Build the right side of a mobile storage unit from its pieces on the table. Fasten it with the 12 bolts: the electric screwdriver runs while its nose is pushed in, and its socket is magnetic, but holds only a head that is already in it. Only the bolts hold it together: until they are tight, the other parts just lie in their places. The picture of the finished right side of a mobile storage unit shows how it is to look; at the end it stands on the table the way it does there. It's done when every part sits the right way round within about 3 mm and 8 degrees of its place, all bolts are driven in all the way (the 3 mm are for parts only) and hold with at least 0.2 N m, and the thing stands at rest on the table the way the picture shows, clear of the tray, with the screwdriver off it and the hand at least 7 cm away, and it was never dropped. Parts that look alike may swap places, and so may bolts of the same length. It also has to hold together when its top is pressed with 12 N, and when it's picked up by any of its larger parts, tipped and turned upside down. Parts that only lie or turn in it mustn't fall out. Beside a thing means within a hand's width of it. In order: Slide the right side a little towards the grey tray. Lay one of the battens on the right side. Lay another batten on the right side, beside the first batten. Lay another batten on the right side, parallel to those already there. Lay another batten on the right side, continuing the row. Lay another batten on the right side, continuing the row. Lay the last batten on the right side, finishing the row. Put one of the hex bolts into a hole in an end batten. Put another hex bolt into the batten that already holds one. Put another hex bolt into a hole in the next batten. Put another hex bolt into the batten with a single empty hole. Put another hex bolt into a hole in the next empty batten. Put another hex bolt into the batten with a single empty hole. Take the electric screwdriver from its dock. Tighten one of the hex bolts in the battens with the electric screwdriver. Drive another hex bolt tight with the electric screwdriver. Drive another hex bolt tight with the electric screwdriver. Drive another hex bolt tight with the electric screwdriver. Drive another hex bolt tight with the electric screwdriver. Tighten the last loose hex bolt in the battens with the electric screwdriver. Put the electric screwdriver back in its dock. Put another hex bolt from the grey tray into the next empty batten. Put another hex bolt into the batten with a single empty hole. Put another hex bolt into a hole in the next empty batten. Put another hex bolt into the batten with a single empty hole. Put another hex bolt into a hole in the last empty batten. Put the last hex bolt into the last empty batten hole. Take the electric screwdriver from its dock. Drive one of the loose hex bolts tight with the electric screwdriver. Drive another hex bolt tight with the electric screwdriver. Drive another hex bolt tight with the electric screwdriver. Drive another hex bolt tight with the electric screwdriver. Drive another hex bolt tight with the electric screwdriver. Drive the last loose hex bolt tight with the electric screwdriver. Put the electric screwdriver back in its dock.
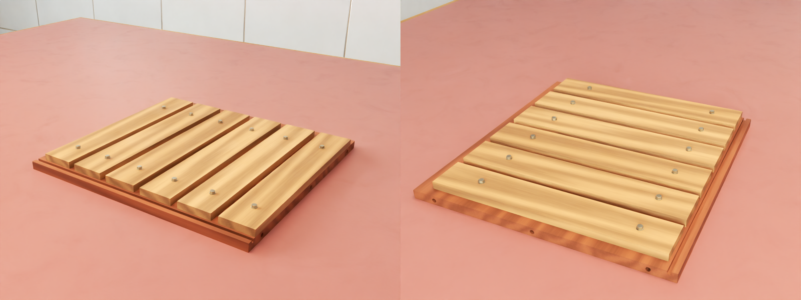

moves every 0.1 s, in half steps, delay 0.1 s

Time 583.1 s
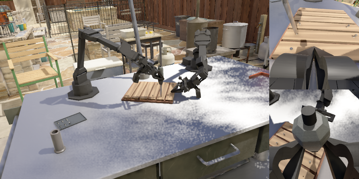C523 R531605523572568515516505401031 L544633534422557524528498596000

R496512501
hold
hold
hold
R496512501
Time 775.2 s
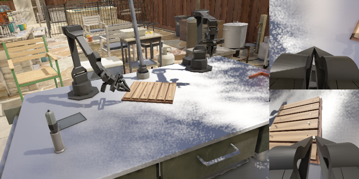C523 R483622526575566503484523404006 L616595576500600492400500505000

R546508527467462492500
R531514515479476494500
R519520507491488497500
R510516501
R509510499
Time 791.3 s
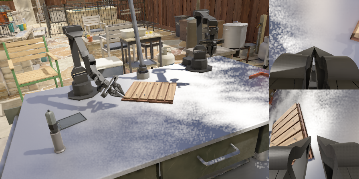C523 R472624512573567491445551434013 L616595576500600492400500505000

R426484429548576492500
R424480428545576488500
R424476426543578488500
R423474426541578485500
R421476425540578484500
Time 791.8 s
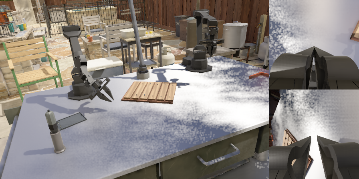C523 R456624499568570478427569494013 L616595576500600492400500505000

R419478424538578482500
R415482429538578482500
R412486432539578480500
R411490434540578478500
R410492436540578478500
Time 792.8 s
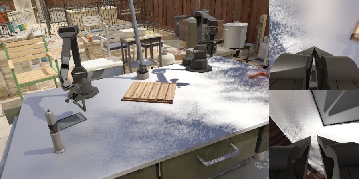C523 R422624478550575457500550586013 L616595576500600492400500505000

R406494454534578472500
R407494456534578472500
R407496458532578469500
R407498458530578468500
R410500461528574470500
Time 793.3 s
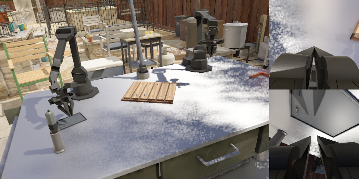C523 R405626471541578452556520581013 L616595576500600492400500505000

R419504465524566475500
R434508472518554479500
R455516482511536487500
R472516488505520493500
R484510490501510498500
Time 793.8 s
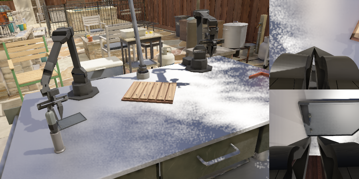C523 R392630468535580451584497554013 L616595576500600492400500505000

R491504490
hold
R494494492
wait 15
R498492495
R502494494497502501500
R503498492497504501500
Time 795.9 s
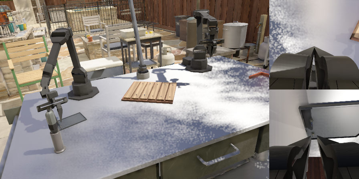C523 R391632467534580451585496552013 L616595576500600492400500505000

R506502489498506499500
R508508488498508499500
R508510490
R507510492498506499500
R505506493
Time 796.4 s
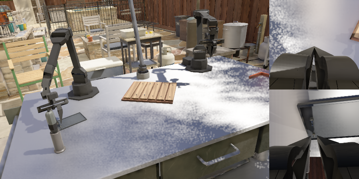C523 R391634466532580449587496548013 L616595576500600492400500505000

R506502496
hold
R507494498497498501500
R507490498497498501496
R507490498
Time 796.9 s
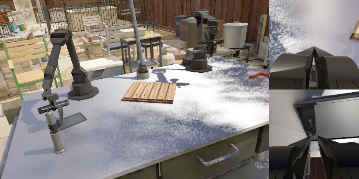C523 R392635465531580448588496547013 L616595576500600492400500505000

R506490500
R504490499496504501500
R503492499496508501500
R501490496496514501500
R499488496497518501500
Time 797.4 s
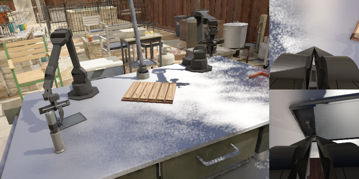C523 R393636466531580448589496546008 L616595576500600492400500505000

R499486496497522501500
R501486496497522501500
R502484494496518501500
R502484494496514501500
hold
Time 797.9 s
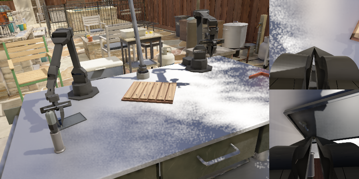C523 R392637466523581446594495534008 L616595576500600492400500505000

hold
hold
hold
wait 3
R502484494496500501492
hold
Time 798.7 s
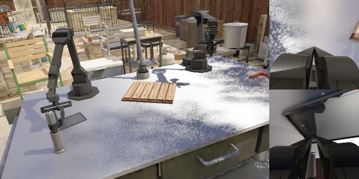C523 R392637466522581445595496531008 L616595576500600492400500505000

hold
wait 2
R501480492
R501472485493500502500
R500462483
R500452483
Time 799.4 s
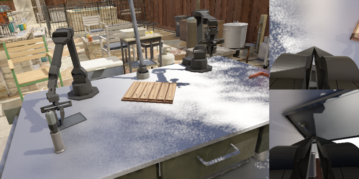C523 R392637466522581445595495531006 L616595576500600492400500505000

R500444483
R499440485491498501500
R499442485
R499450485
hold
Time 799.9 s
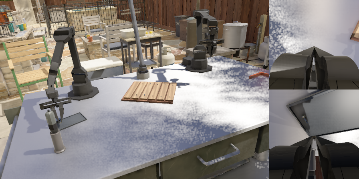C523 R393631466522581445595495531006 L616595576500600492400500505000

R495466485
hold
hold
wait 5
R497474486493500502500
R503476491492494504500
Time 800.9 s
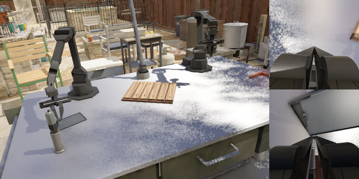C523 R393630466522581445595495532006 L616595576500600492400500505000

R515476499491484507500
R536476511486466516500
R557476525483448524500
R576476538479434529500
R584474543477426530500
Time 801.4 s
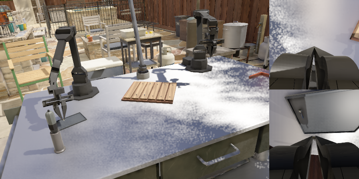C523 R398629469526580446587505550006 L616595576500600492400500505000

R587472548474422531500
R588474551472420530500
R589476553470420530500
R590478551469420527500
R593478550468420525500
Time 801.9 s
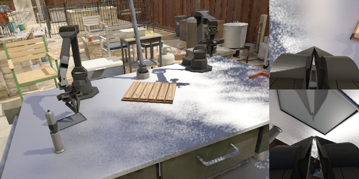C523 R415626479537579451544532584006 L616595576500600492400500505000

R596478547466418524500
R599480544465418521500
R603480543465418519500
R605480546464418517500
R605478550464418517500
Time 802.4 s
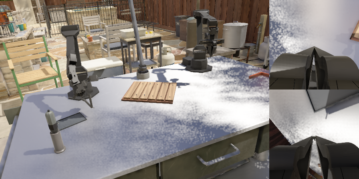C523 R433624488551576459487553583006 L616595576500600492400500505000

R604480559463418514500
R602480566462418512500
R602482572462418510500
R599484580461418507500
R597486586462416505500
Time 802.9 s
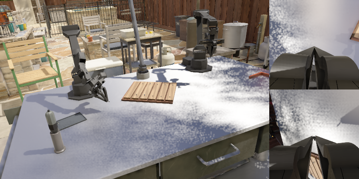C523 R453622500562574474441566547006 L616595576500600492400500505000

R593488591463416504500
R586486597462418499500
R581488601463418497500
R572488607463418497500
R565490608463418495500
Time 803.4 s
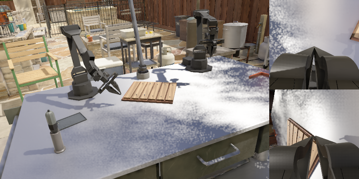C523 R469621517569572492428569494006 L616595576500600492400500505000

R558494612462418493500
R553496614461418490500
R546500616462418488500
R539500618464418487500
R532500613463420485500
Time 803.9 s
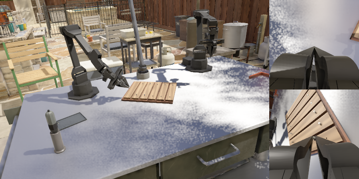C523 R481621541570570515454560435006 L616595576500600492400500505000

R527498609464420481500
R526492605462422476500
R528488601463422474500
R530488596462424469500
R533490591463424468500
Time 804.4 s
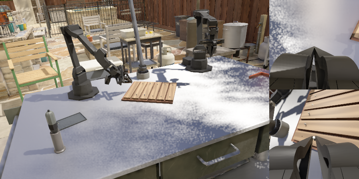C523 R485621562565568535507541409006 L616595576500600492400500505000

R537492581465428466500
R536496572471436468500
R532504554477452475500
R527512537483468481500
R518520521491482488500
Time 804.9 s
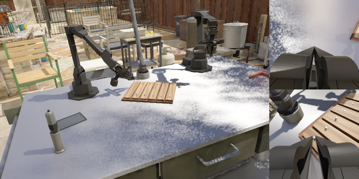C523 R489623576558566548550518415006 L616595576500600492400500505000

R511522510496492494500
R508514503
R506506502
hold
R503498503
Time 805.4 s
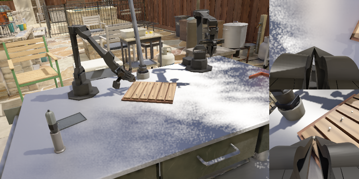C523 R491627578557566550557512419006 L616595576500600492400500505000

hold
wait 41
R504496501
R504498499
R504502499499500496500
R505504498
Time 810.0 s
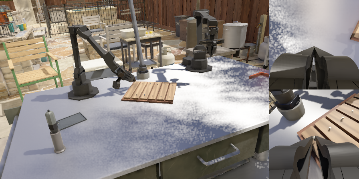C523 R491628578557566550557513419006 L616595576500600492400500505000

R503506499499502496500
R501508498
R503506499
R504504501
R506500500501500496500
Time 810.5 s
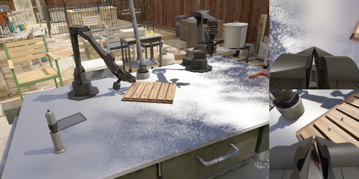C523 R491629578558565549557511419006 L616595576500600492400500505000

R513496500
R513494500
R513492500499500496500
R515490501
hold
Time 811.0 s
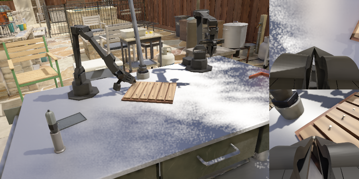C523 R491631578558565550557512418006 L616595576500600492400500505000

R513490500499498496500
hold
R513490498
hold
hold
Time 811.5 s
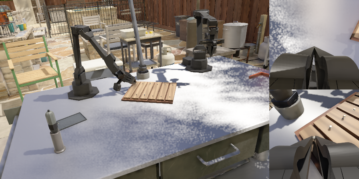C523 R492631579558564550557512419006 L616595576500600492400500505000

hold
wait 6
R513488498500500494515
R513488498500500494507
hold
R511484498
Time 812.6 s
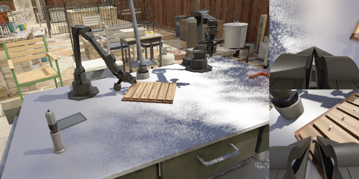C523 R492631579558564550557512419013 L616595576500600492400500505000

R510480497
R505470493
R501458485501502496500
R493452472506512500500
R483456458513524507500
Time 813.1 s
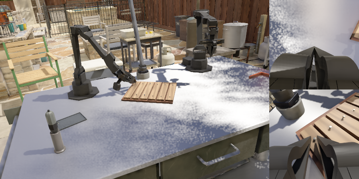C523 R491629578557564550557513419013 L616595576500600492400500505000

R476464443520540516500
R470474430528554523500
R472480418536566525500
R477482409537572526500
R483482400540574525500
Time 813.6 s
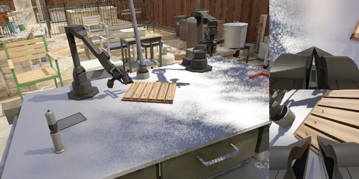C523 R486625566563565542524535410013 L616595576500600492400500505000

R485482393539576522500
R486482385538576518500
R484480378537578515500
R479478374536578511500
R472476369535580508500
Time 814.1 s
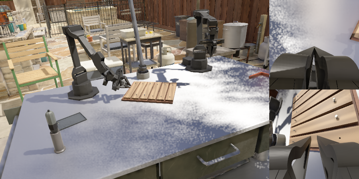C523 R482624545569567526470560426013 L616595576500600492400500505000

R462476369535580508500
R453476371534580506500
R442478371533580503500
R433480374533582501500
R424482375532582499500
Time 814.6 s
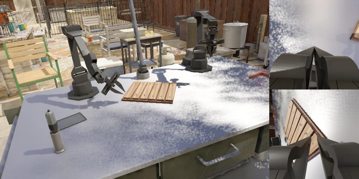C523 R472624522572569505435571473013 L616595576500600492400500505000

R416482379532582499500
R408482384531582496500
R399484390532584494500
R392486398532584492500
R388486405532582492500
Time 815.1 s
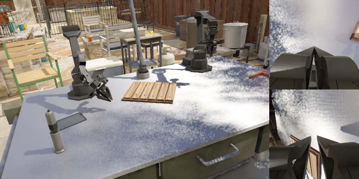C523 R456624503569571485434570526013 L616595576500600492400500505000

R384488416531582490500
R381490423532582488500
R379492433533582486500
R379494442531582484500
R380496451532580482500
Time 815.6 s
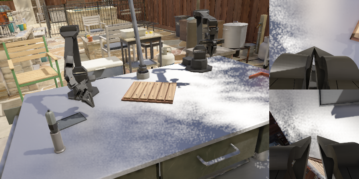C523 R431624488558573465473558577013 L616595576500600492400500505000

R381496458532580482500
R386496463531580479500
R389496471531580477500
R393496472530580475500
R394496470530580475500
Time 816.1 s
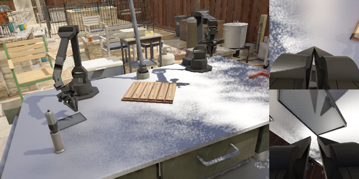C523 R409626482547576455529535589013 L616595576500600492400500505000

R398498465529578472500
R400498460529576472500
R407500458525570473500
R419504458521560478500
R439510468514544484500
